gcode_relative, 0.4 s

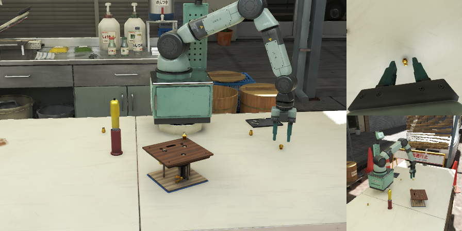R 263 383 44, 5 -1 -100, 35 94 1, 44. Camera 1838 -210 707, -94 9 -33, 9 100 1

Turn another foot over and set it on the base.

G91 G1 X2.1 Y0.5 Z0.4 A-2.1 B-6.6 C0.2 S43.7
